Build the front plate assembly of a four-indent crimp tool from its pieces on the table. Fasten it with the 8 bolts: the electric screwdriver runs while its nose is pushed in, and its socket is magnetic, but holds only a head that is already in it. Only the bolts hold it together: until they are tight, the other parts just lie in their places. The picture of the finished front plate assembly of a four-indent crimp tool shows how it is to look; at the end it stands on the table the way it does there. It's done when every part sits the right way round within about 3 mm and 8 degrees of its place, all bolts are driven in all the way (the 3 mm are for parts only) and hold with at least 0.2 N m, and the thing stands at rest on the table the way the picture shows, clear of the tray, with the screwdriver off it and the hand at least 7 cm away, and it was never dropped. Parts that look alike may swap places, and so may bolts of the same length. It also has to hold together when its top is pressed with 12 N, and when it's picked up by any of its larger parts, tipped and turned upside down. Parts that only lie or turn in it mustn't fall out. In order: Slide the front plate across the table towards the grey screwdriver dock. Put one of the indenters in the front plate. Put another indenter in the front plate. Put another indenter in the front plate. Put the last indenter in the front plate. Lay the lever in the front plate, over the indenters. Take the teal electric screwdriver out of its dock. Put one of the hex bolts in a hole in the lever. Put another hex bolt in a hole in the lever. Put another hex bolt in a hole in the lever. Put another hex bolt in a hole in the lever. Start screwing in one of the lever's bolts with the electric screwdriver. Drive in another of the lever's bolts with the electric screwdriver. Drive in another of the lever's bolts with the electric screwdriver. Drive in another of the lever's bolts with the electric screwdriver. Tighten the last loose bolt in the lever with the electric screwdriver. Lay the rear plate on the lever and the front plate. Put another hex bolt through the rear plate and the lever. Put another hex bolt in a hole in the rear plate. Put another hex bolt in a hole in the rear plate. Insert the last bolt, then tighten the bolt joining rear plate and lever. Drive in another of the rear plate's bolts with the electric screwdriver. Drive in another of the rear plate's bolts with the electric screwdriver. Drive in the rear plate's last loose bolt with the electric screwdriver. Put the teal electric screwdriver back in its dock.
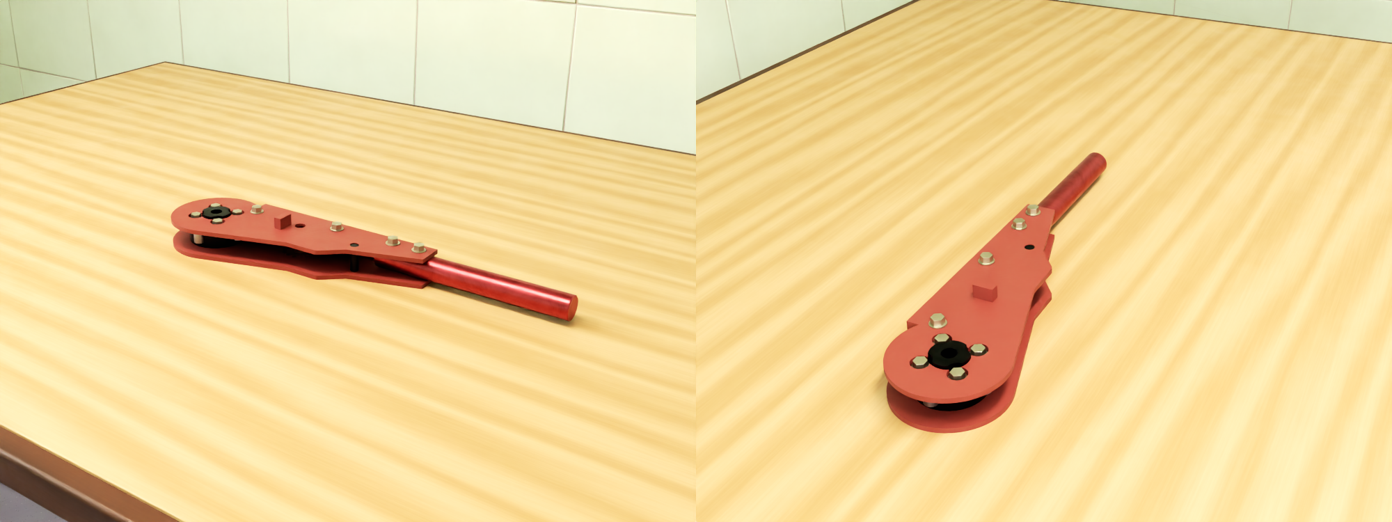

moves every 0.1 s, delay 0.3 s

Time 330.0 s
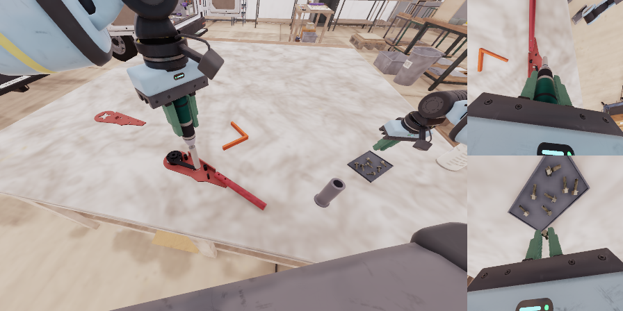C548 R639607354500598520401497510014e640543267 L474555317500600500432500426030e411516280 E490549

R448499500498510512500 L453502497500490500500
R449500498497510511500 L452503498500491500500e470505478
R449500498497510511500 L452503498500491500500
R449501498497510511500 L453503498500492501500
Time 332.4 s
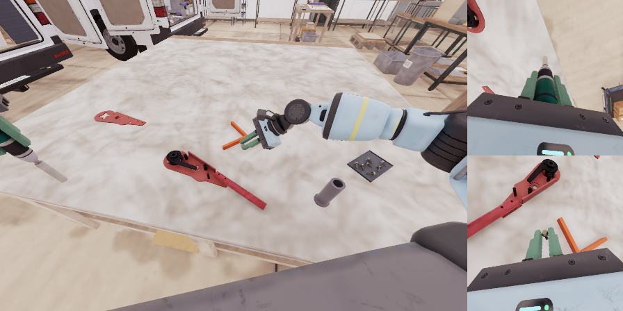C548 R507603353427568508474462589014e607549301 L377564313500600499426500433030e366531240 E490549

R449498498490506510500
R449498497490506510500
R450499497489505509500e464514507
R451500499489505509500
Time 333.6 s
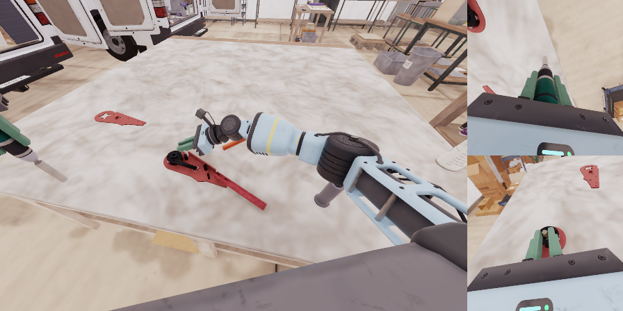C548 R451604351408540501501498600014e564568307 L377564313500600499426500433030e366530240 E490549

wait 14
R499500500
R492500500
R484501499
R478502498
R476502499e475498498
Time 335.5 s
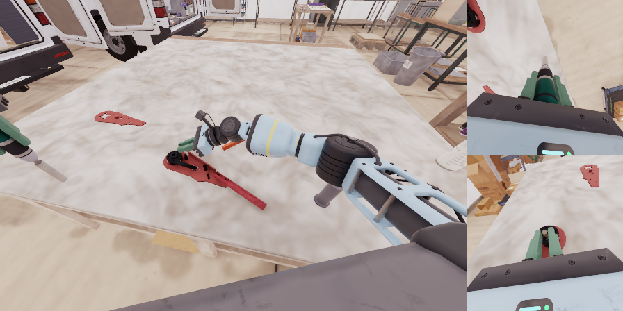C548 R451605351408540502501498600014e564569307 L377564313500600499426500433030e366530240 E490549

R477503499500500500500
R481504500
R489508500
R496510500
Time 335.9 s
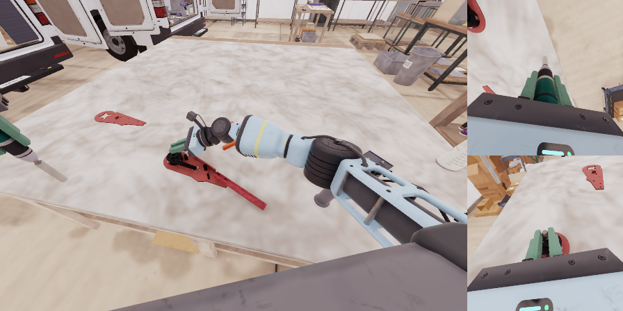C548 R442605351408540501501498600014e555569306 L377564313500600499426500433030e366530240 E490549

R500507501
R500502500
hold
hold
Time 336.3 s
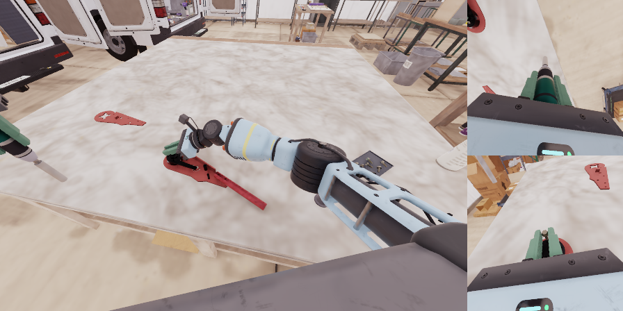C548 R437608351409540501501498600014e548571304 L377564313500600499426500433030e366530240 E490549

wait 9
R500500500
hold
hold
hold
hold
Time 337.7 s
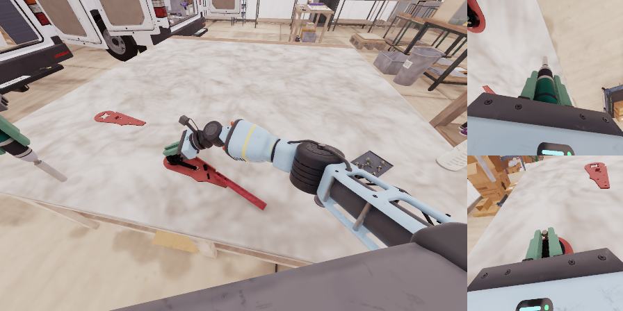C548 R437609351408540501501498600014e547571304 L377564313500600499426500433030e366530240 E490549

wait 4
R500501500
R501503500
R501504499
R501504500
R500503500
R500502499
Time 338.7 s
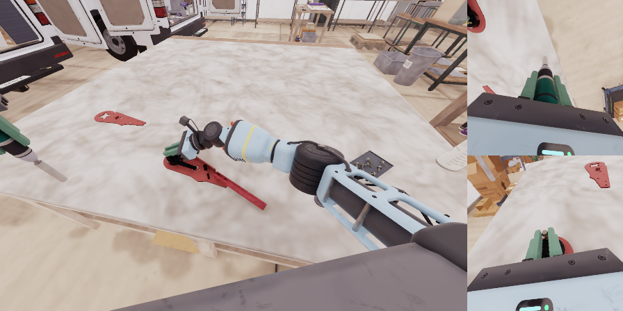C548 R437610351408540501501498600014e547572304 L377564313500600499426500433030e366530240 E490549

R500502499
R501502500
R500502500
R500503500
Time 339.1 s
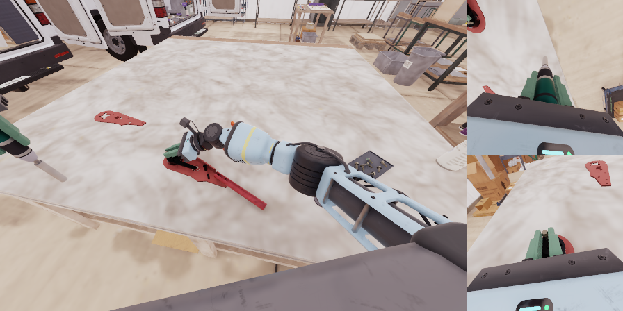C548 R437611350408540501501498600014e547572304 L377564313500600499426500433030e366530240 E490549

hold
hold
hold
hold
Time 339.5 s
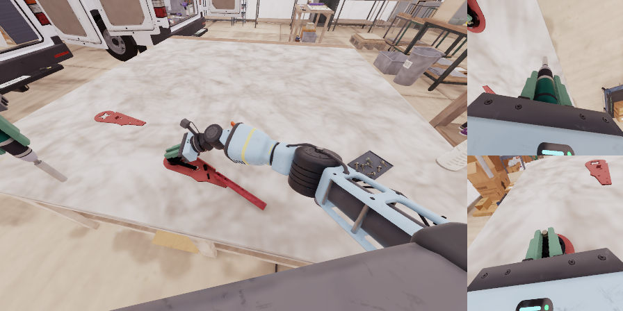C548 R437612350408540501501498600014e547573303 L377564313500600499426500433030e366530240 E490549

hold
hold
R500500500500500500514
R500500500500500500506
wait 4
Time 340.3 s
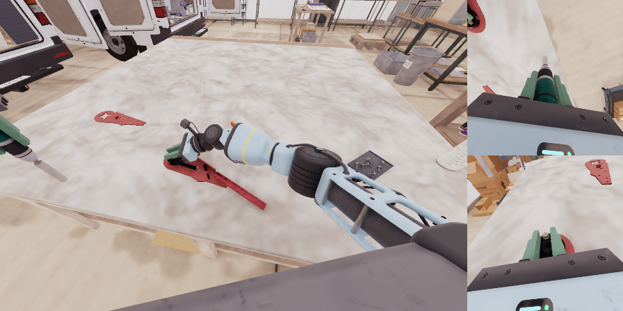C548 R437612350408540501501498600020e547573303 L377564313500600499426500433030e366530240 E490549

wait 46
R502498500
R507492499
R511484499
R511474499501499500500
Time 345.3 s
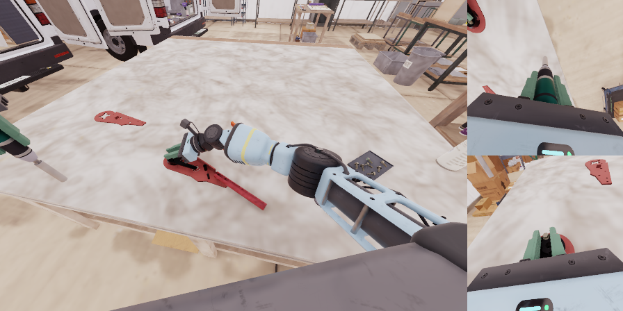C548 R437612350408540501501498600020e547573303 L377564313500600499426500433030e366530240 E490549

R516473499505497498500
R532484497513493495500e536479510
R546495496518490494500
R551500496520488493500
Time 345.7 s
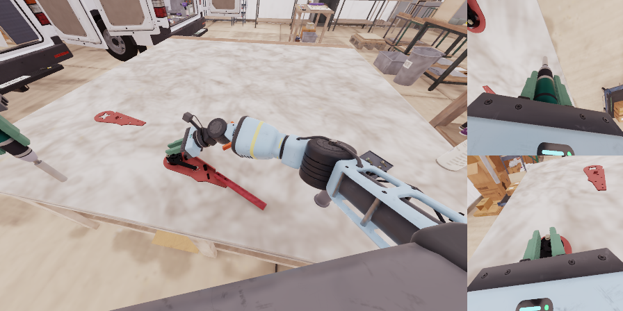C548 R441604350409540501500497600020e553569306 L377564313500600499426500433030e366530240 E490549

R551503495520487493500
R551502495519487493500e543489497
R551501495519486493500
R550500495519485493500
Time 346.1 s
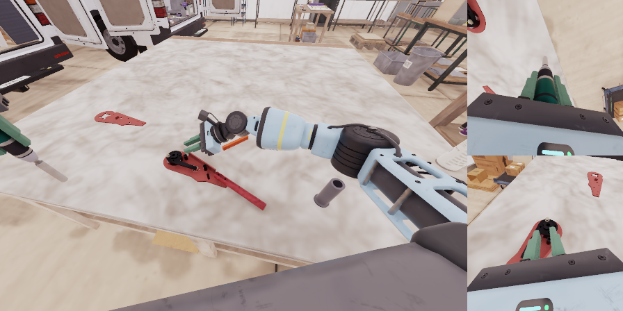C548 R461602349413549500484471594020e571563309 L377564313500600499426500433030e366530240 E490549

R550501495518485493500
R550501495518485493500e536491489
R551501496518484493500
R551502497517484493500
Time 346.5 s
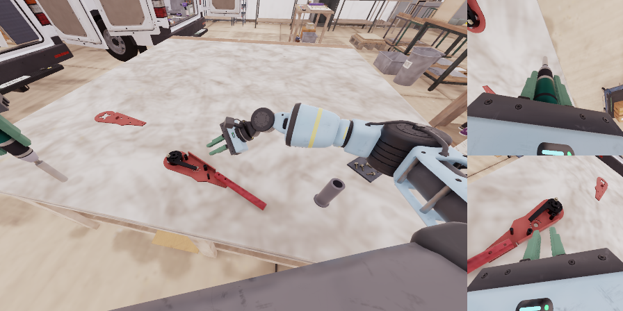C548 R482603346419558499462449577020e589559306 L377564313500600499426500433030e366530240 E490549

R551503497517484493500
R551502495516483493500
R551501495516482493500e529492483
R551501495515482494500 Le500498499
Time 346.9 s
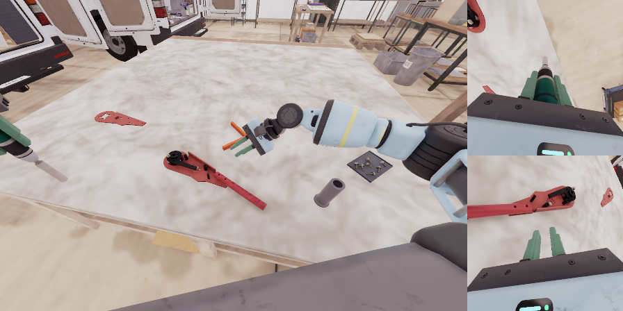C548 R507603344427568498439436547020e608556299 L377564313500600499426500433030e366530240 E490549

R551501496514482494500
R551501496514481494500
R552503495514481493500
R551500496514481493500
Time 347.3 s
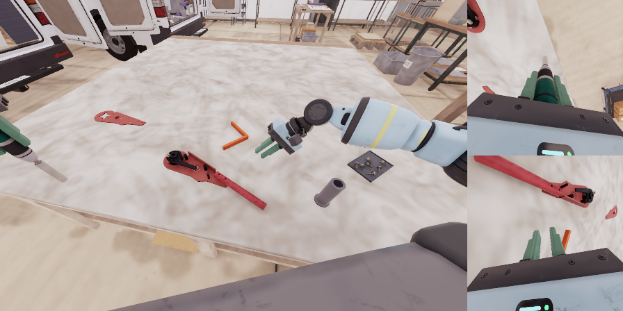C548 R526603343433574496426435518020e617553293 L377564313500600499426500433030e366530240 E490549

R550499496513480494500
R550500496512480494500
R550501496512480494500
R550501496511479494500e514492484
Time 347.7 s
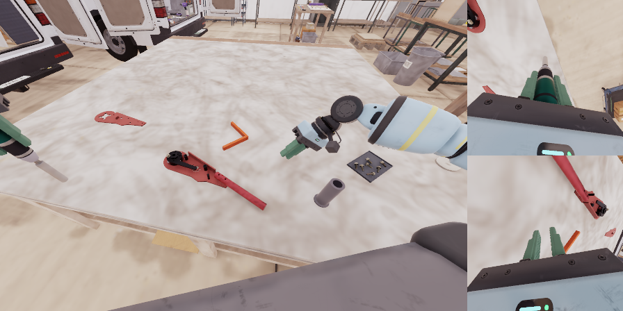C548 R551604340443582495420444478020e629551282 L377564313500600499426500433030e366530240 E490549

R550501496510479494500 Le500500500
R551500495510479494500
R552499495510479494500
R552502494509478494500
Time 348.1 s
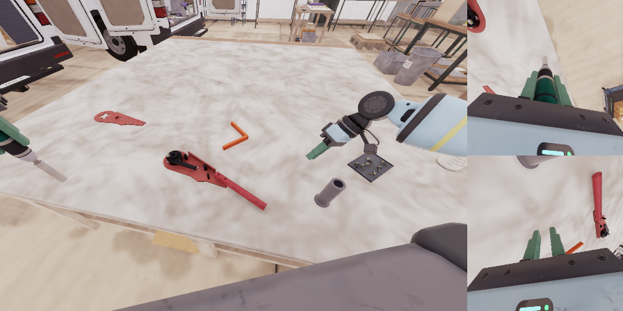C548 R573603338453588493428457446020e635547274 L377564313500600499426499433030e366530240 E490549

R552500495509478494500
R553502496508478494500
R552503496507477494500
R550503496507477494500
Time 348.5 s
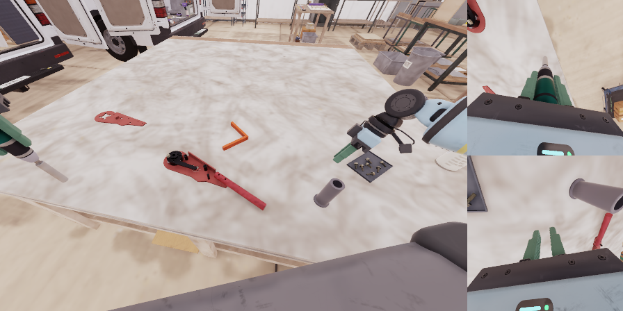C548 R595604336463593493447472420020e640546267 L377565313500600499426500433030e366530240 E490549

R549502496506477494500
R549502496505477495500
R543505497505480495500
R530515498503486496500
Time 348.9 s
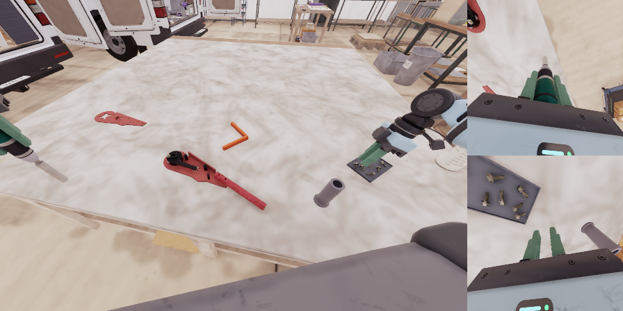C548 R615605335472596492471484406020e641545263 L377564313500600499426500433030e366530240 E490549

R516522499501492498500
R506522499
R501517500
hold
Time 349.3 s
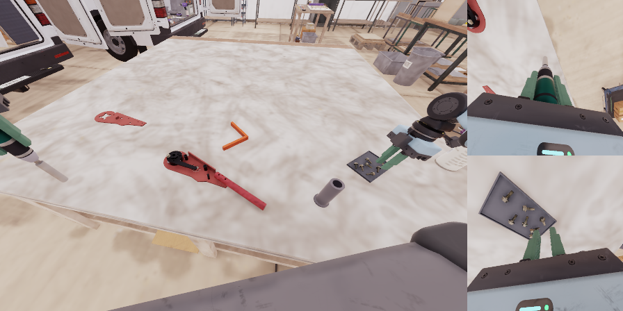C548 R631611333480598491496490401020e642546262 L377564313500600499426500433030e366530240 E490549

R500502500
hold
hold
hold
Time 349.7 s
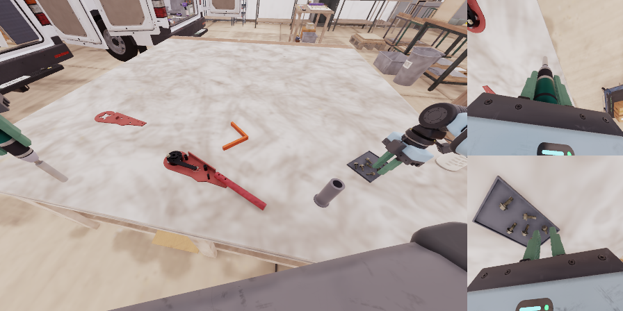C548 R631615333481598491496490401020e642547263 L377564313500600499426500433030e366530240 E490549

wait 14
R500501499
R499507499501498500500
R498513499501496500500
R498514499
R500511499500499500500
R501506499
R500502500
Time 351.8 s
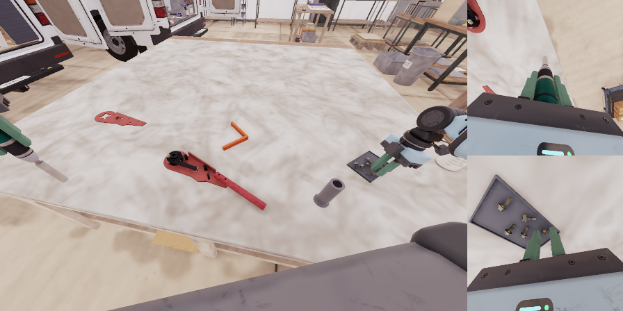C548 R631619333481598491500491400020e642548263 L377564313500600499426500433030e366530240 E490549

hold
hold
hold
R500501500500500500481
hold
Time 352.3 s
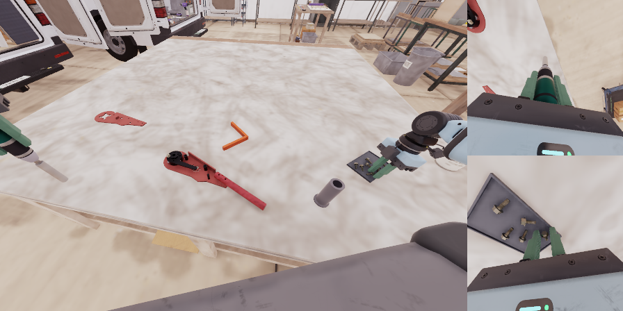C548 R631621333481598491500491400020e641548263 L377564313500600499426500433030e366530240 E490549

hold
hold
hold
hold
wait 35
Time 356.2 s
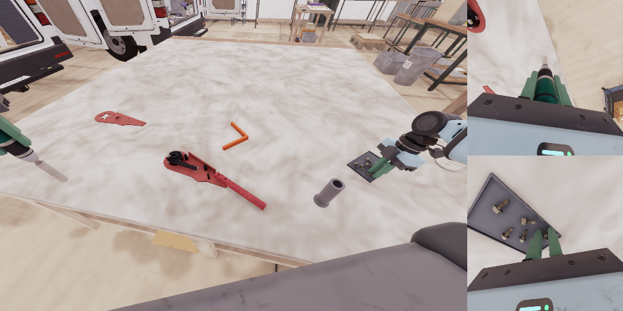C548 R631621333481598491500491400014e641549263 L377564313500600499426500433030e366530240 E490549

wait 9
R500496499
R500485499
R497473500501499500500
R489464501502497501500
R477467502504493503500
R463480503508487505500
R453493504511483506500
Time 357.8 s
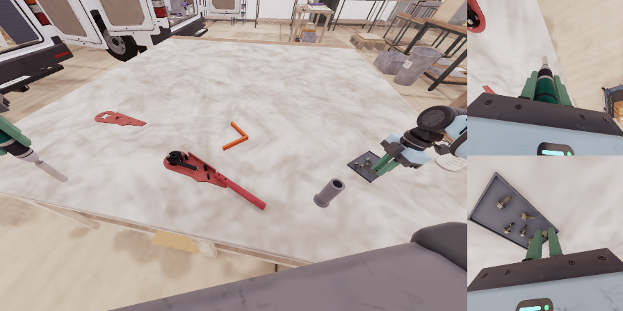C548 R630615332481598491501491400014e642547261 L377564313500600499426500433030e366530240 E490549

R449499504512482506500
R449500504512483505500
R448500505513483505500
R448500505514483505500e498500506
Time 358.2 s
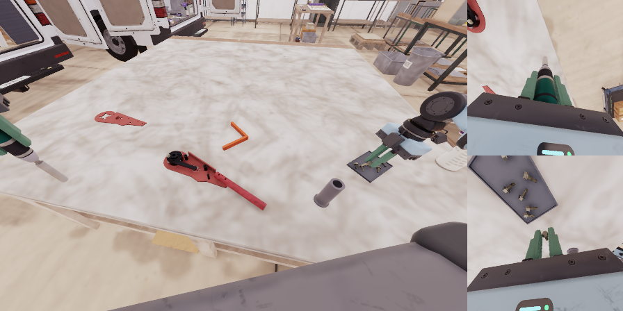C548 R616606334477597498518503402014e643545259 L377564313500600499426500433030e366530240 E490549

R448500503514483504500
R448499503514484503500
R448500504514484502500
R449499505514484502500
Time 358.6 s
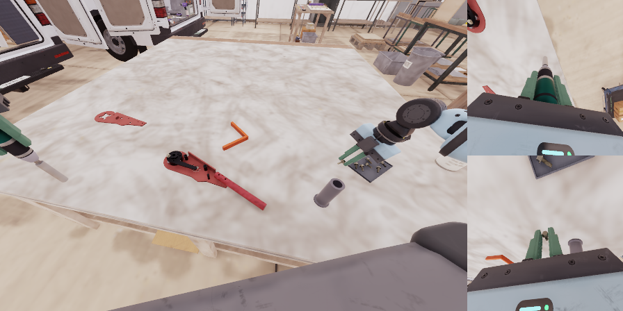C548 R593606336469595510542523412014e643546261 L377564313500600499426500433030e366530240 E490549

R449498505515484501500e490504518
R449498505515485500500
R449497504516485500500
R449498504516485500500
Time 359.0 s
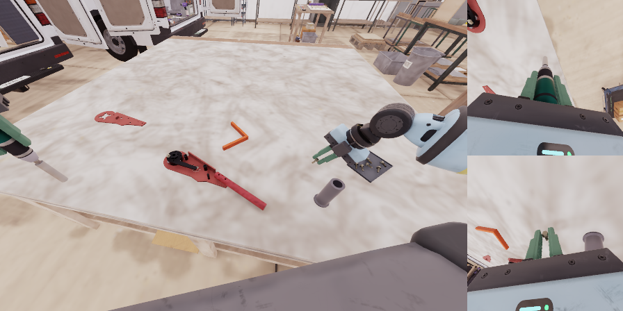C548 R571605337462590521560541431014e640548266 L377564313500600499426500433030e366530240 E490549

R450498504516485499500e482507525
R450499503516486498500
R450498503516487498500
R449498503517487498500
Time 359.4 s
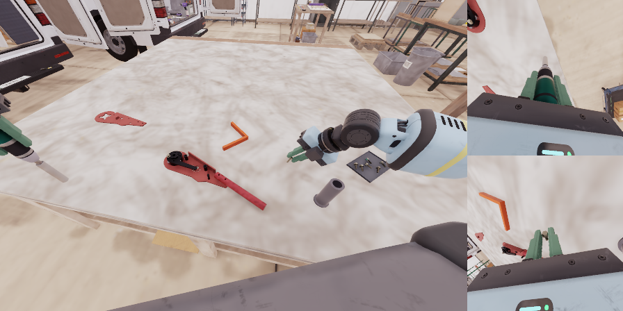C548 R546605340456583533574555462014e632552279 L377565313500600499426500433030e366530240 E490549

R450498503517487497500
R449498503517487496500
R449498504517488496500e465510525
R449498504518488496500
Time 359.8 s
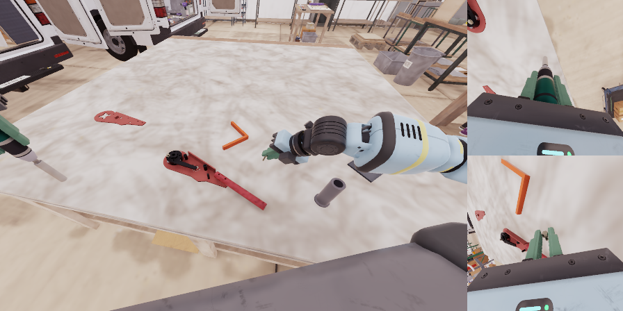C548 R527603341452577542581558488014e624555287 L377564313500600499426500433030e366530240 E490549

R450497504518489495500
R451498504518489495500
R451498504518490494500
R450498503518490494500
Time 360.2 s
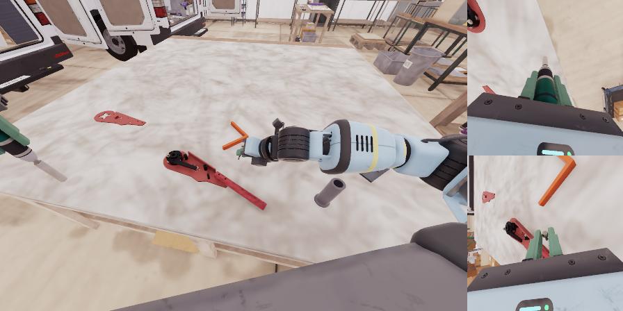C548 R505602342447568551584551518014e609559297 L377564313500600499426500433030e366530240 E490549

R450497503519491493500
R450497503519491493500
R451498503519492493500
R453498503518493493500
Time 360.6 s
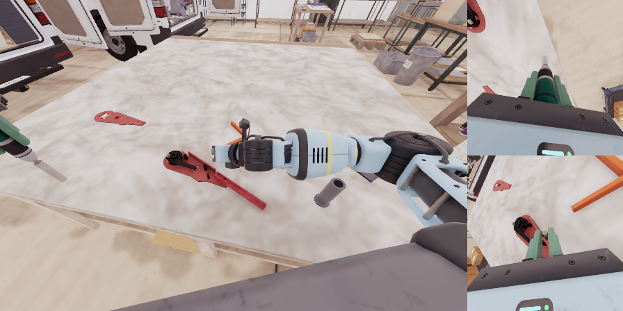C548 R480601344444556560582533546014e585564306 L377564313500600499426500433030e366530240 E490549

R454500502518493492500e453498502
R462503502514495493500
R478509501508497496500
R493512500503499499500
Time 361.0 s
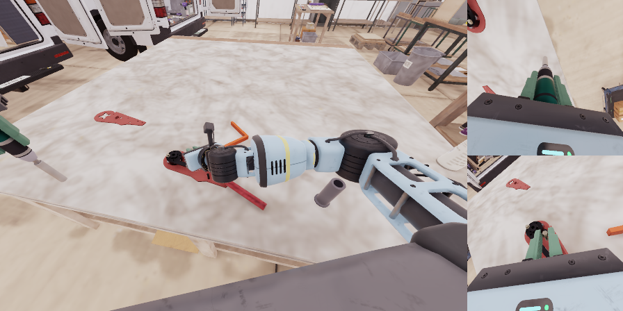C548 R461601345442546567579512560014e570565308 L377564313500600499426500433030e366530240 E490549

R499507500
hold
hold
hold
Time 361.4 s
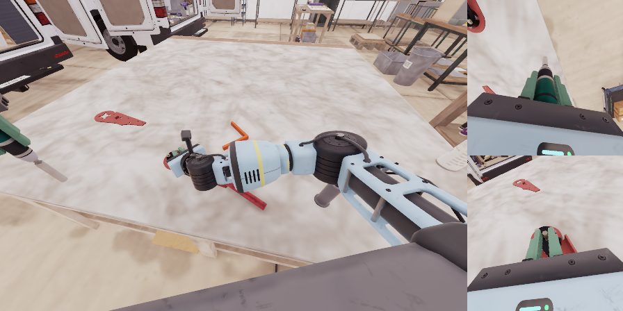C548 R450604346441540570576498565014e558567307 L377564313500600499426500433030e366530240 E490549

hold
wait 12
R498500503
R493501510
R488501515
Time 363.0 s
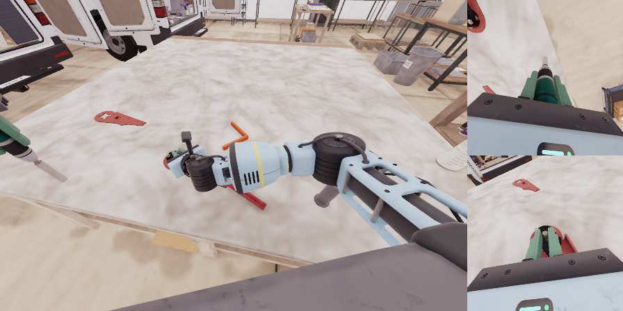C548 R450604346441540570576498565014e558567307 L377564313500600499426500433030e366530240 E490549

R486501518
R487502518
R488504517
R491507512
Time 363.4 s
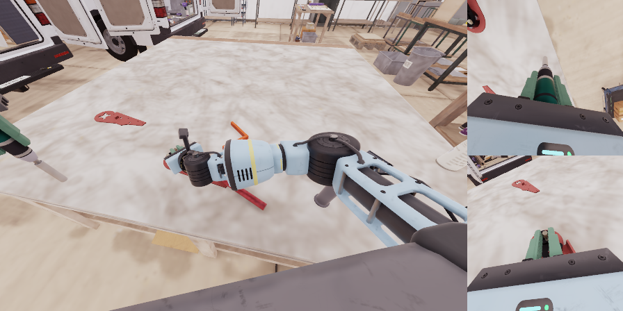C548 R447605351441540570576498565014e555567307 L377564313500600499426500433030e366530240 E490549

R495510505
R499509501
hold
hold
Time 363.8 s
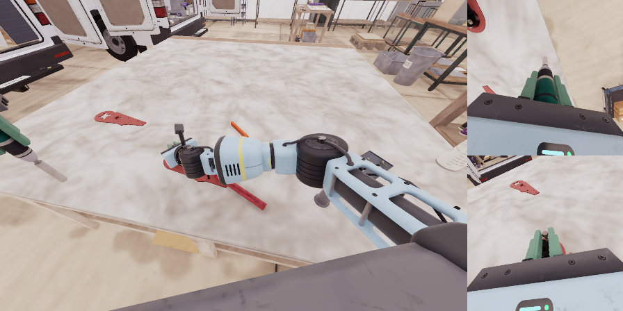C548 R442607357441540570576498565014e549567306 L377564313500600499426500433030e366530240 E490549

hold
hold
R500500500
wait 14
R500501500
R500503500
R500504500
R500503500
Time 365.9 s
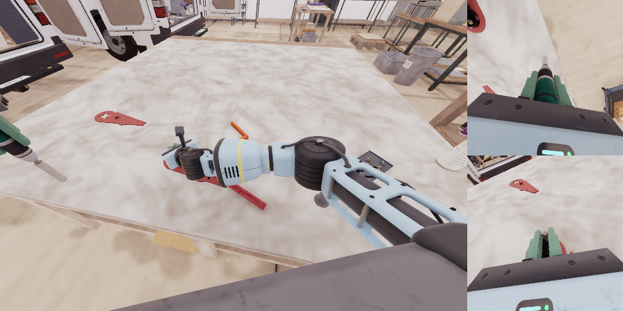C548 R442609357441540570576498565014e548568305 L377564313500600499426500433030e366530240 E490549

R500502500
R500502499
hold
R500501500
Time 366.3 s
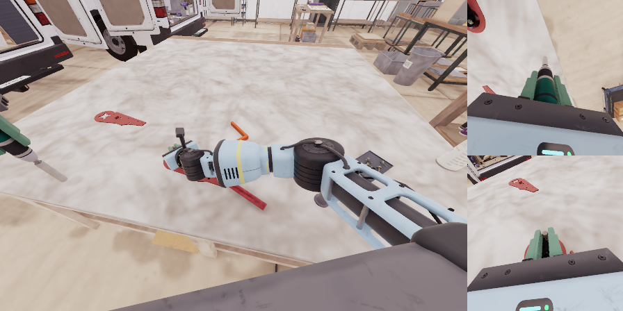C548 R442610357441540570576498565014e548569305 L377564313500600499426500433030e366530240 E490549

R500502501
R500503500
R500502500
hold
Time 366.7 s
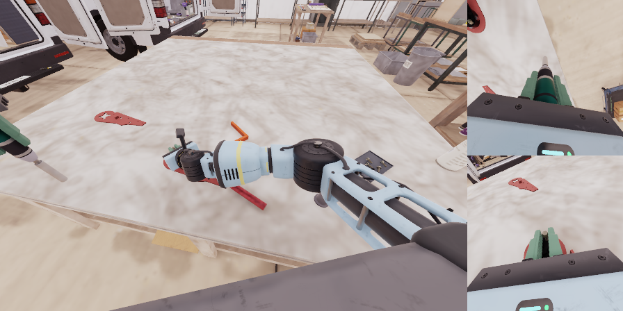C548 R442611357441540570576498565014e548569305 L377564313500600499426500433030e366530240 E490549

hold
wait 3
R500500500500500500514
R500500500500500500506
hold
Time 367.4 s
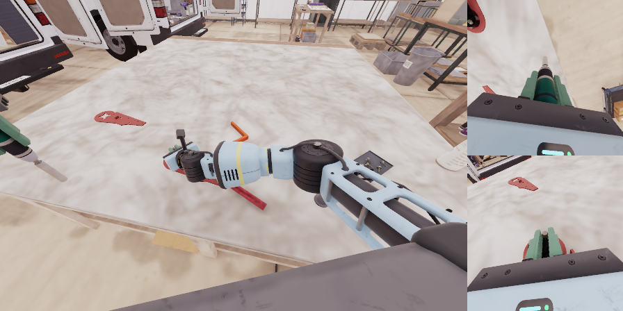C548 R442612357441540570576498565014e548570305 L377564313500600499426500433030e366530240 E490549

hold
hold
hold
hold
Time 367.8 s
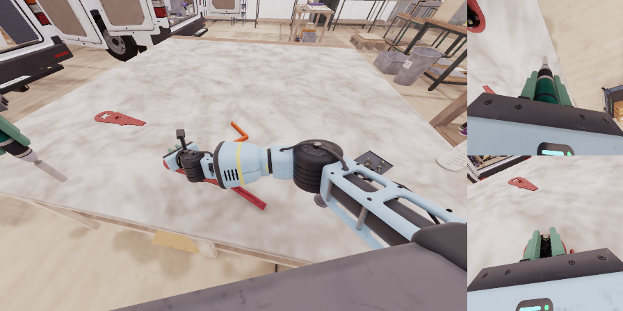C548 R442612357441540570576498565020e548570305 L377564313500600499426500433030e366530240 E490549

hold
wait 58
Re497489503
Re494480505
Re493477505
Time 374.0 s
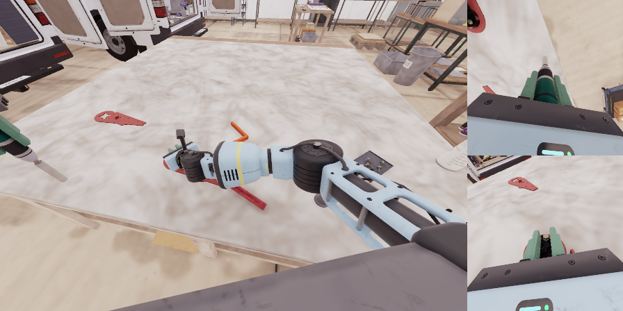C548 R442612357441540570576498565020e548570305 L377564313500600499426500433030e366530240 E490549

Re492479504
R500500500e491479504
R500500500e493483502
hold
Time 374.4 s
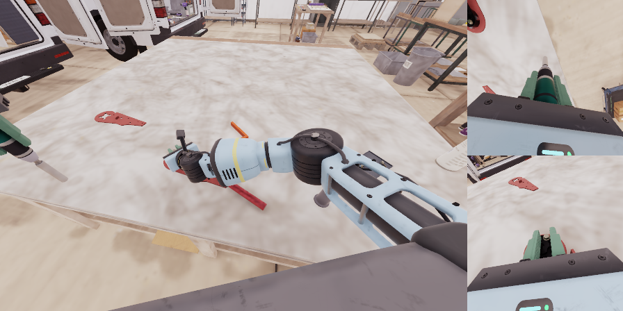C548 R442612357441540570576498565020e546564306 L377564313500600499426500433030e366530240 E490549

hold
hold
hold
hold
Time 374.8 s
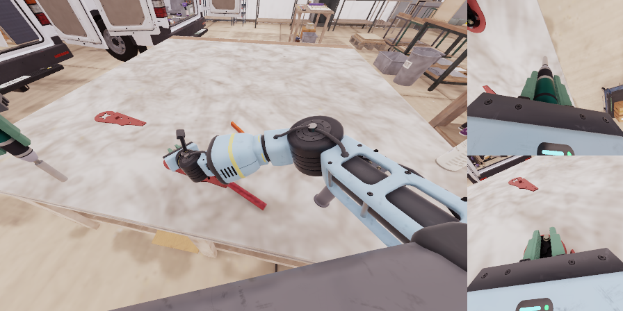C548 R442612357441540570576498565020e543557307 L377564313500600499426500433030e366530240 E490549

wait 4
R501499500
R503493496
R506486493
R508478494499501501500
R509473498496502503500
R517481499488507509500
